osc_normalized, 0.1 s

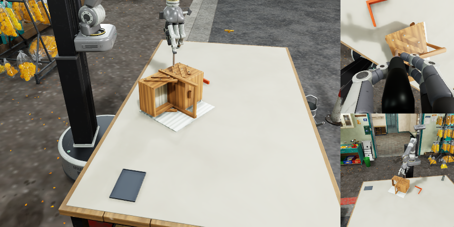R 508 -316 320, -2 -2 -100, 41 -91 1, 18, tips 0 -23 175, 30 16 178, 0 18 177, -30 95 176. Base. Camera 486 -1762 855, 1 84 -55, 100 -1 0

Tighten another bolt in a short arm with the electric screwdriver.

[0.000, -0.001, -0.006, 0.000, 0.000, 0.000, 0.96, 0.000, 0.000, 0.000, 0.000, 0.000, 0.000, 0.000, 0.000, 0.000, 0.000, 0.000, 0.000, 0.000, 0.000, 0.000]
